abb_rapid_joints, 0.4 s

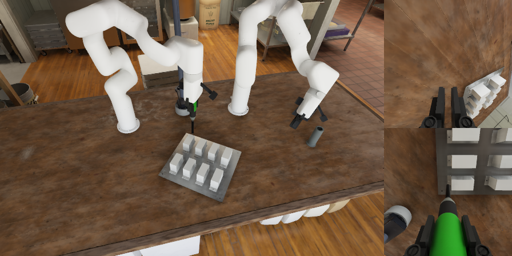R joints 50 -18 8 131 3 66 4, 259 -3 1011, 0 0 -100, 79 -61 0, 34. L joints -66 -7 19 145 41 63 -22, 364 488 891, 27 -52 -81, 70 -47 54, 8. Camera 989 -172 1624, -68 16 -71, 22 98 0
T_ROB_R: MoveAbsJ [49.8,-17.7,8.1,131.0,2.6,66.5,4.1], vmax, fine, tool0;
T_ROB_R: g_MoveTo 34.4;
T_ROB_L: MoveAbsJ [-65.7,-7.0,18.6,144.6,41.0,62.8,-22.1], vmax, fine, tool0;
T_ROB_L: g_MoveTo 8.0;

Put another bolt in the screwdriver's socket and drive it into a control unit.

T_ROB_R: MoveAbsJ [49.6,-16.6,8.5,134.6,2.7,61.7,4.2], vmax, fine, tool0;
T_ROB_R: g_MoveTo 0.0;
T_ROB_L: MoveAbsJ [-75.3,-9.7,20.3,145.8,37.4,58.0,5.4], vmax, fine, tool0;
T_ROB_L: g_MoveTo 9.0;
